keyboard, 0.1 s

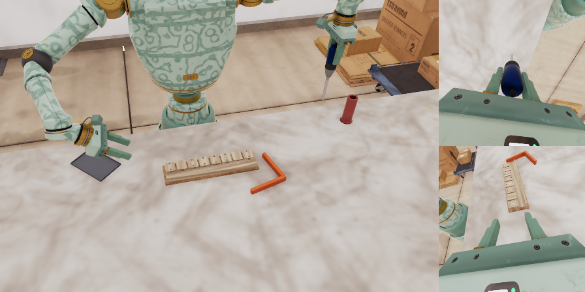R -289 819 850, 78 59 19, 23 0 -97, 54. L 373 638 1095, -3 100 0, -23 0 97, 37. Base. Camera 1711, 0 69 73, 100 0 0

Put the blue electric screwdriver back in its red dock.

L> d20 r2 w9 x10
